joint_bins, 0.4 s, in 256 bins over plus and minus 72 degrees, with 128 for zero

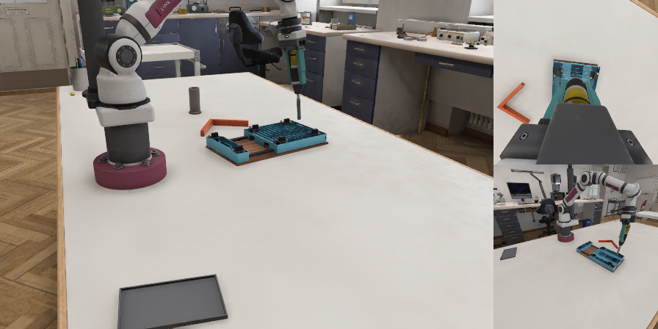R joints -17 45 66 -31 76 -14, 516 117 935, 13 -12 -98, 22 -96 14, 33. Camera -106 -1009 1186, 35 86 -38, 93 -38 0

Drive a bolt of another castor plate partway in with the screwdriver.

130 131 121 141 131 121 3
